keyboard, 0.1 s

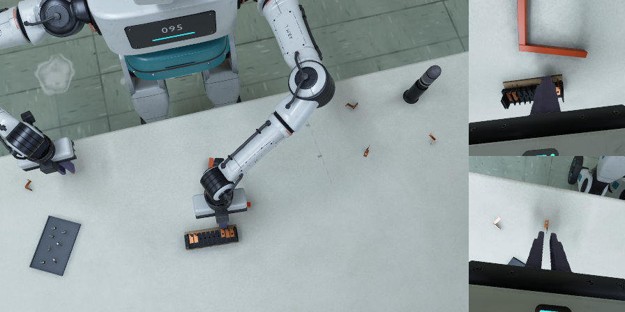R -458 1208 317, 0 100 0, 97 0 26, 14. L -24 1241 171, 3 98 -21, 99 0 16, 0. Base. Camera 1278, 1 96 28, 100 -1 0

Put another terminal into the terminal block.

L> s1
